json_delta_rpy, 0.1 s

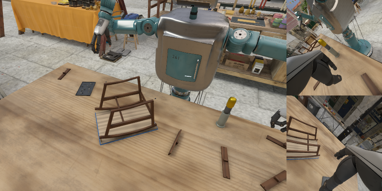R 381 -388 316, 0 0 -100, 100 0 0, 96, tips 15 -12 123, 21 106 124, 4 106 125. L 360 504 130, 0 -1 -100, 13 99 -1, 10, tips 15 -29 125, 15 -65 125, 6 -43 74. Base. Camera 1021 176 678, -68 -34 -65, -46 89 1

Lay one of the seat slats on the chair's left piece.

{"left": {"position": {"x": -4.8, "y": 17.1, "z": -13.2}, "rotation": {"roll": 0.0, "pitch": -0.1, "yaw": -1.9}, "grip": 0.10}}
